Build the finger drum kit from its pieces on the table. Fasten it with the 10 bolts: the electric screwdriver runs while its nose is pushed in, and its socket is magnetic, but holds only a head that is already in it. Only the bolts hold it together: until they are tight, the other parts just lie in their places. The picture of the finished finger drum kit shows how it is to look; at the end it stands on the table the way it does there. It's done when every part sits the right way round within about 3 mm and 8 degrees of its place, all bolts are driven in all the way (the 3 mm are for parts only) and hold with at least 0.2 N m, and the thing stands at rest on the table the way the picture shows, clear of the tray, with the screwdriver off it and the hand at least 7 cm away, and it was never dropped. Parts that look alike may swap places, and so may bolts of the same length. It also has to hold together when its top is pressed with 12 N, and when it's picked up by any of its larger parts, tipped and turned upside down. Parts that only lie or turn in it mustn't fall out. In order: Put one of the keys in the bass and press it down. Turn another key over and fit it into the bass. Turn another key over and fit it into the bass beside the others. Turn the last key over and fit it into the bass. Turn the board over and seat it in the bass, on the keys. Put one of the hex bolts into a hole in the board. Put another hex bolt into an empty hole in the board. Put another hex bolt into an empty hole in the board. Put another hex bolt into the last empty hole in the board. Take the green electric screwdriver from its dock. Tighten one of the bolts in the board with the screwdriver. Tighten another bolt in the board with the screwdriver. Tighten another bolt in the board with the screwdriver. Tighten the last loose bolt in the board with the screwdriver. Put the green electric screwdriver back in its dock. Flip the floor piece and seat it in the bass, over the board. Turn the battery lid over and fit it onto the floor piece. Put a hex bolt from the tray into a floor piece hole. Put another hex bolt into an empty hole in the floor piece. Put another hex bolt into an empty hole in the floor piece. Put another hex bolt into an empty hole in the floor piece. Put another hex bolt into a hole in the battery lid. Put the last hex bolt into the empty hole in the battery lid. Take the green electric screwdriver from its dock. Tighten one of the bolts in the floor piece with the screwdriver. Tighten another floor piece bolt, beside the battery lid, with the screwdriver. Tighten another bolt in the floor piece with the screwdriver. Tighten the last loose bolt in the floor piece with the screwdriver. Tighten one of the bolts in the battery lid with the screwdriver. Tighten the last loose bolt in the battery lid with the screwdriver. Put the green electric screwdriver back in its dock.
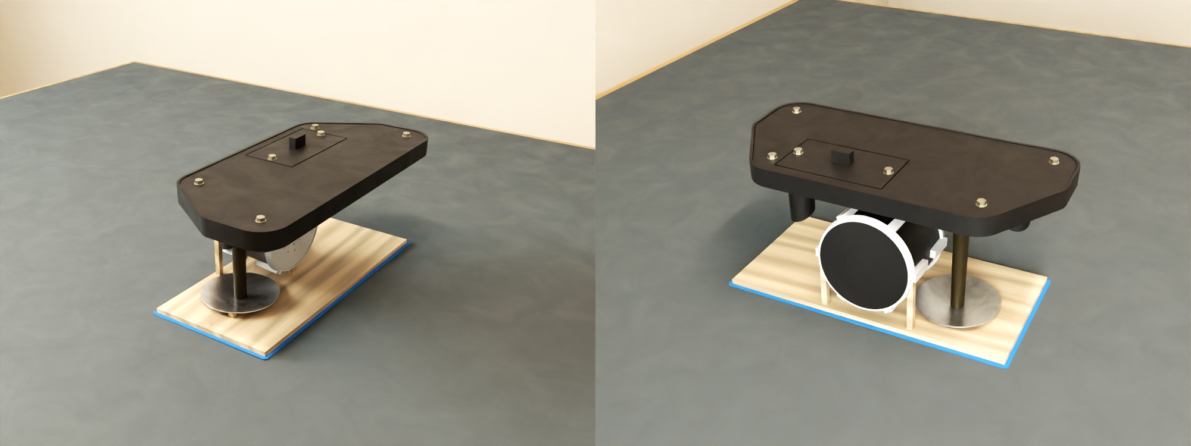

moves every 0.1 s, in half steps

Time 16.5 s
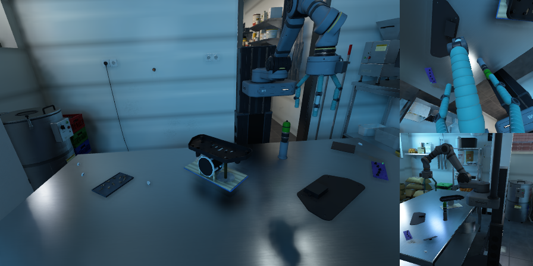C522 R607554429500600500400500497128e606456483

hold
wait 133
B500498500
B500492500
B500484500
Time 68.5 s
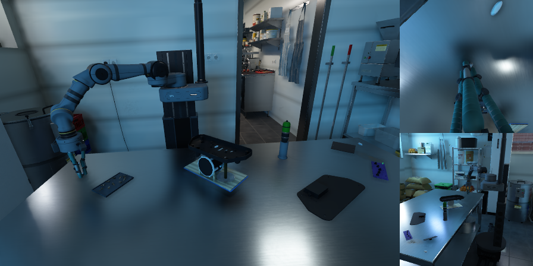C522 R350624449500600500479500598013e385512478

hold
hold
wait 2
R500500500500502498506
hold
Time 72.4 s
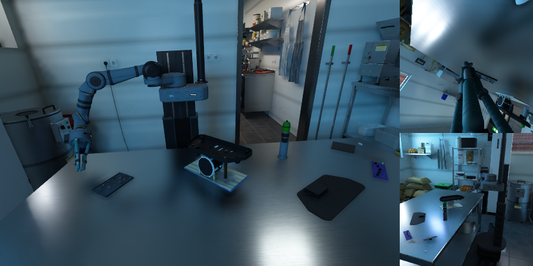C522 R350615448523555420497583556013e363522513

R494506499444530507500
R494510501455530509500
R496516501469524508500
R498522500485512505500
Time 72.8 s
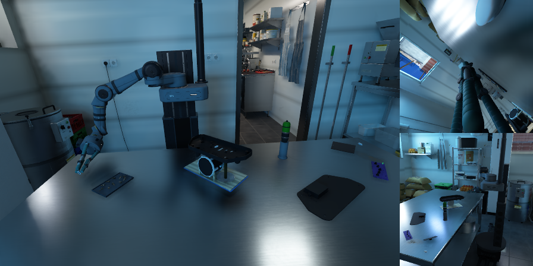C522 R349618448504529404500596529013e367540521

R500520502
R500510502
hold
hold
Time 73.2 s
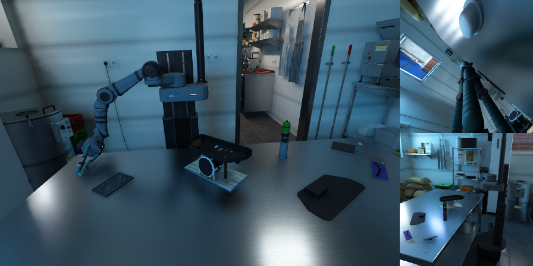C522 R349620449503529404500596529013e368544522

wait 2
R500502500
R498504502
R499504504
R499504506
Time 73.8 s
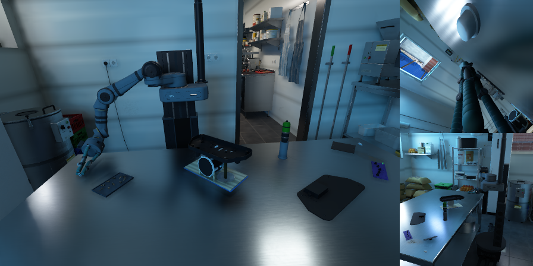C522 R349621449504529404500596529013e368544522

R499504506
R499502506
R499502506
R499502506
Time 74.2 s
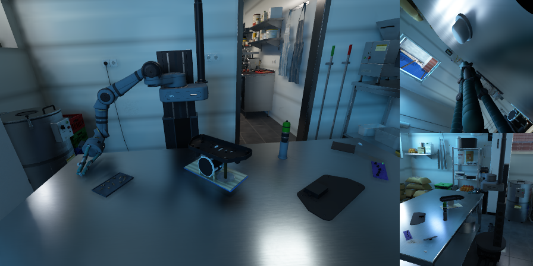C522 R349621450504529404500596529013e368545523

R499502506
R500504508502500502500
R500504510
R500506508
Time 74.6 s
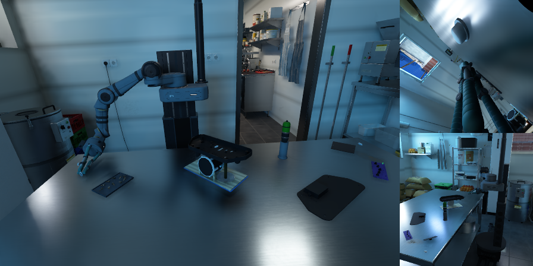C522 R349621452503529404499596529013e367545524

R500506508
R500506508
R500506508
R499506506500500500514
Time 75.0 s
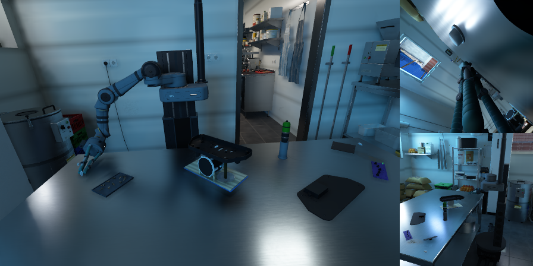C522 R349622453503529404499596529012e367545526

R499504506500500500510
hold
R500498502
R500496500
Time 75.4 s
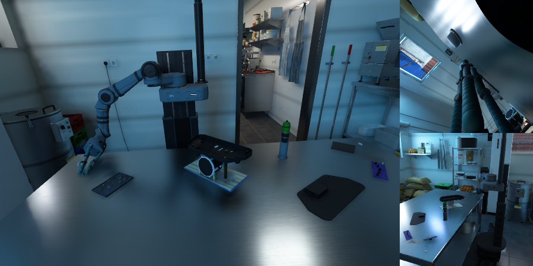C522 R349622454503529404499596529023e367546527

hold
hold
hold
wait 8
R500498500502500500522
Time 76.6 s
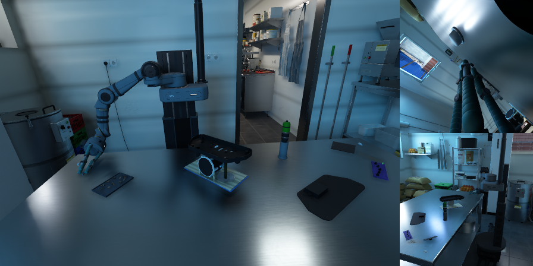C522 R349622454503529404499596529023e367545526

R502486500505498493500
R504476499509494486500
R504478499523490471500
R506488499541486457500
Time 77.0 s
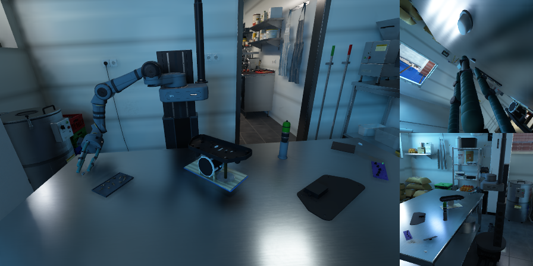C522 R350618454511537408509592538045e364536524

R504496499552488455500
R502498502559494458500
R502498502565504465500
R500498502566512475500
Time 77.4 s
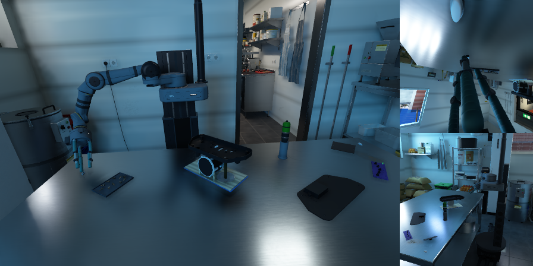C522 R350617454531566431532561573045e361521514

R500498502568520483500
R498498500569526489500
R498496498567534497500
R500496498562540506500
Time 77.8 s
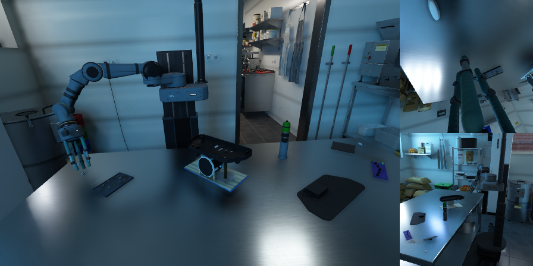C522 R350617455528590465552516584045e367510499

R500496498558546515500
R498496498551550521500
R499500494539548523500
R499506494527542523500
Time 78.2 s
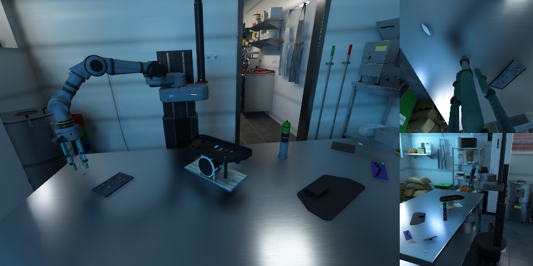C522 R349616454508599494578498563045e379504485

R499506496516526517500
hold
hold
hold
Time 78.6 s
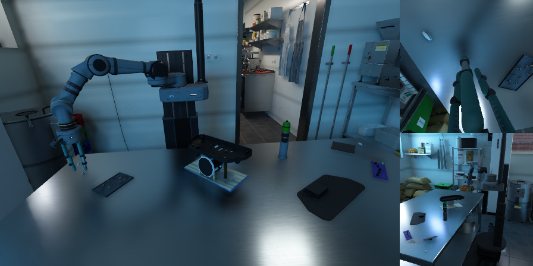C522 R349616454500600500585500553045e384503481

hold
hold
R502500500500502500500
R500500500
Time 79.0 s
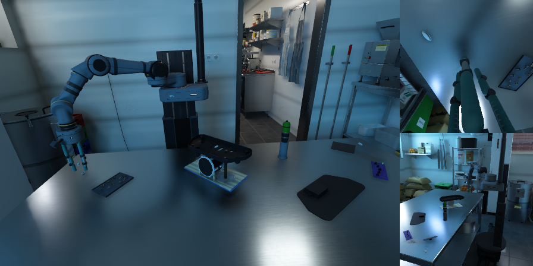C522 R349617454500600500585500553045e384503481

R500500500500500500500
hold
R500500500
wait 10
R500506502500498500481
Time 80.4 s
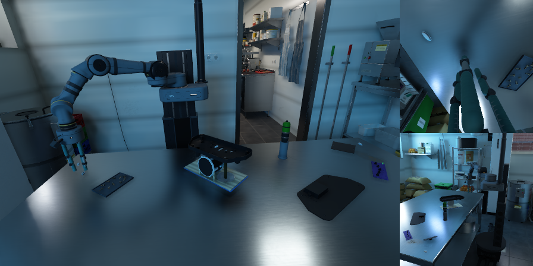C522 R349617454500600500585500553045e384503481

R500522508500496500500
R498532511502496500500
R500530508502496500500
R500522502500496500500
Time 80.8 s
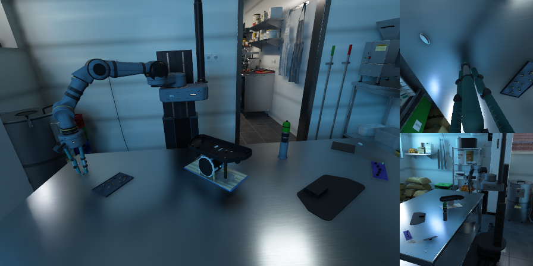C522 R349623455500600501583499556026e383508481

R500512502
hold
hold
R500500500500500500495
